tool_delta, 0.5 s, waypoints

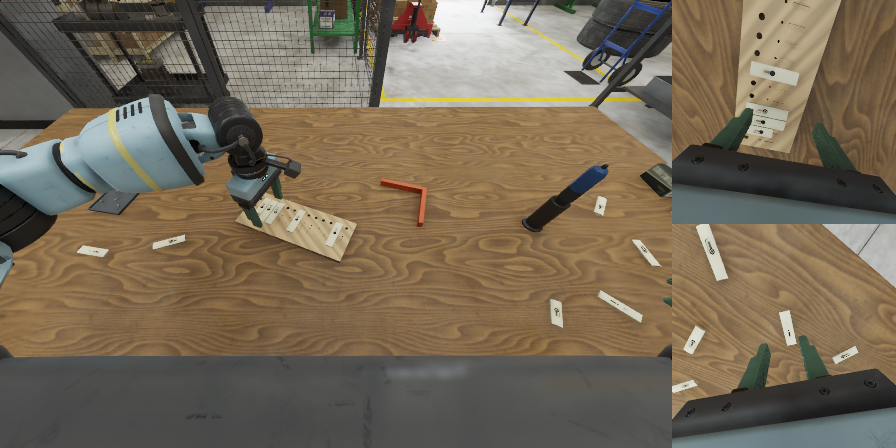R 607 392 129, 0 100 0, -71 0 -70, 40. L -162 415 338, 0 100 1, -38 1 -92, 82. Base. Head 0 55. Camera 1248, 0 82 57, 100 0 0

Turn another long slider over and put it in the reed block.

R498499540500500500497 L506521484500500500500
